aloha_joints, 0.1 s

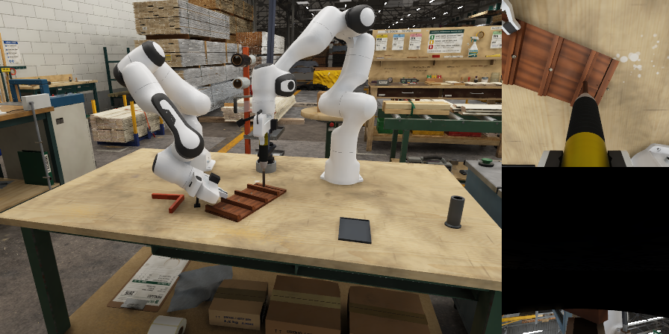R joints -29 46 49 135 49 34 32, 426 -69 40, -34 79 -51, -92 -40 -2, 0. L joints 32 -21 23 157 12 43 -45, 283 53 224, -1 0 -100, -100 0 1, 35. Camera 1548 340 538, -92 -25 -31, -25 97 -2
[0.560, -0.366, 0.405, 2.740, 0.216, 0.754, -0.789, 0.44, -0.512, 0.805, 0.856, 2.363, 0.862, 0.595, 0.558, 0.00]

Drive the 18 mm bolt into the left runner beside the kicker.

[0.557, -0.357, 0.410, 2.743, 0.209, 0.743, -0.782, 0.34, -0.506, 0.821, 0.844, 2.355, 0.856, 0.600, 0.563, 0.00]
